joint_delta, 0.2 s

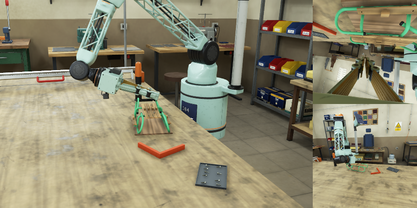R joints 2 51 102 40 93 17, 588 201 160, -68 67 -29, -70 -71 -2, 6. Torso joints 9. Base. Camera 1497 1235 547, -64 -71 -30, -75 66 1

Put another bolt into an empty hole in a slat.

R533543487467556468494
